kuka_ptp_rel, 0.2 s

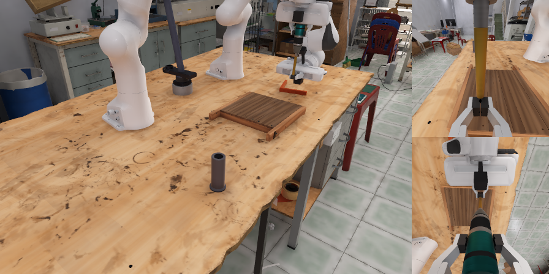R joints 28 21 23 93 -9 68 -37, 503 126 326, 0 0 -100, 100 0 0, 35. L joints -2 26 5 135 90 82 19, 503 135 145, 0 -100 -9, -100 0 0, 2. Camera 935 -1072 560, -51 70 -50, 80 59 0

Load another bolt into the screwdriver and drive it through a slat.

R: GRIP(0.3)
L: GRIP(2.8)
